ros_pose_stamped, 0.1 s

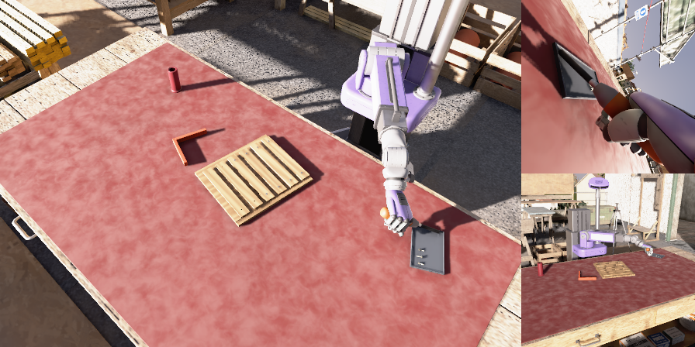R 652 392 22, 50 0 -87, 48 84 27, 0, tips 36 65 102, 19 31 74, 6 29 74, -8 26 68, -20 27 68. Base. Camera 1391 502 1092, -48 -41 -77, -64 77 0
pose: {position: {x: 0.6519, y: 0.3921, z: 0.0223}, orientation: {x: 0.276, y: 0.926, z: 0.073, w: 0.246}}
gripper: {position: 0.0000}
thumb: {thumb_x: 0.0358, thumb_y: 0.0653, thumb_z: 0.1016}
index: {index_x: 0.0190, index_y: 0.0314, index_z: 0.0735}
middle: {middle_x: 0.0056, middle_y: 0.0285, middle_z: 0.0741}
ring: {ring_x: -0.0084, ring_y: 0.0259, ring_z: 0.0685}
little: {little_x: -0.0200, little_y: 0.0273, little_z: 0.0683}
base: {forward: 0.0000, left: 0.0000, turn_left: 0.000}

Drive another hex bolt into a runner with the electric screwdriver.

pose: {position: {x: 0.6529, y: 0.3972, z: 0.0256}, orientation: {x: 0.257, y: 0.922, z: 0.101, w: 0.270}}
thumb: {thumb_x: 0.0338, thumb_y: 0.0684, thumb_z: 0.0999}
index: {index_x: 0.0200, index_y: 0.0306, index_z: 0.0645}
middle: {middle_x: 0.0057, middle_y: 0.0280, middle_z: 0.0719}
ring: {ring_x: -0.0084, ring_y: 0.0289, ring_z: 0.0535}
little: {little_x: -0.0172, little_y: 0.0273, little_z: 0.0533}
base: {forward: 0.0001, left: 0.0001, turn_left: 0.000}
